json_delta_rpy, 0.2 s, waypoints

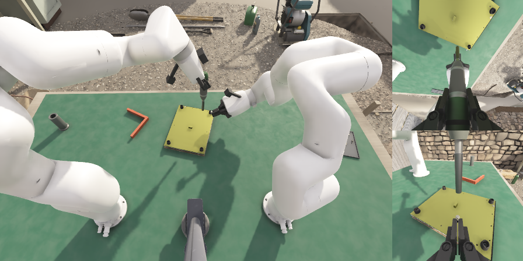R 463 -106 99, -20 91 -37, 98 21 -2, 2. L 452 -38 300, 8 -46 -89, 98 18 0, 29. Camera -90 -1 795, 55 -1 -84, -2 -100 0

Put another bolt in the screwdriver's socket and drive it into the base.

{"right": {"position": {"x": -7.8, "y": 36.8, "z": -0.2}, "rotation": {"roll": 0.2, "pitch": -0.6, "yaw": 0.2}, "grip": 0.00}, "left": {"position": {"x": -0.2, "y": 0.2, "z": 0.7}, "rotation": {"roll": 0.2, "pitch": 0.0, "yaw": 0.1}, "grip": 0.00}}
